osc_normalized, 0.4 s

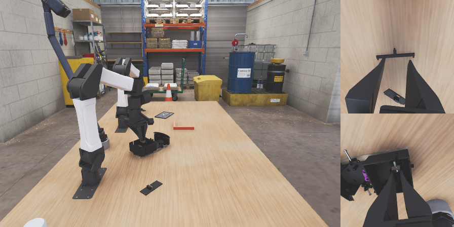R 240 -98 92, 1 5 -100, -69 -72 -4, 12. L 117 523 60, 1 -2 -100, -96 27 -2, 40. Camera 368 -1014 498, 0 96 -30, 100 -1 -1

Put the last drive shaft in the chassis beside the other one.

[-0.018, -0.017, -0.116, 0.016, 0.001, -0.015, 0.79, 0.000, 0.000, 0.000, 0.000, 0.000, 0.000, -0.07]
